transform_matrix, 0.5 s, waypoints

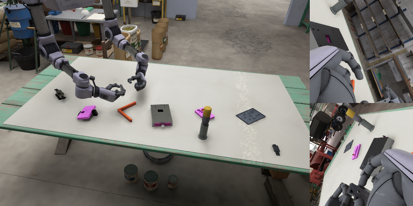R 438 -32 146, -1 100 -5, 95 -1 -31, 10, tips 16 29 109, 22 64 109, 5 45 63, -12 43 56, -28 40 51. L 446 41 134, 0 -100 0, -97 0 26, 21, tips 15 -21 108, 23 -72 110, 5 -43 74, -11 -40 66, -27 -37 59. Base. Camera 1297 -758 827, -53 63 -58, 76 65 1
right matrix: 0.310 0.951 -0.005 0.438 0.052 -0.012 0.999 -0.032 0.949 -0.310 -0.053 0.146; gripper: 0.010; thumb: 0.016 0.029 0.109; index: 0.022 0.064 0.109; middle: 0.005 0.045 0.063; ring: -0.012 0.043 0.056; little: -0.028 0.040 0.051
left matrix: 0.261 -0.965 -0.001 0.446 0.004 0.003 -1.000 0.041 0.965 0.261 0.005 0.134; gripper: 0.021; thumb: 0.015 -0.021 0.108; index: 0.023 -0.072 0.110; middle: 0.005 -0.043 0.074; ring: -0.011 -0.040 0.066; little: -0.027 -0.037 0.059
base: 0.000 0.000 0.000

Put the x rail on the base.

right matrix: 0.259 0.966 -0.003 0.449 0.002 0.002 1.000 -0.002 0.966 -0.259 -0.001 0.149; gripper: 0.000; thumb: 0.017 0.038 0.105; index: 0.022 0.057 0.105; ring: -0.012 0.043 0.057; little: -0.027 0.040 0.051
left matrix: 0.261 -0.965 -0.003 0.446 0.004 0.004 -1.000 0.041 0.965 0.261 0.005 0.133; gripper: 0.022
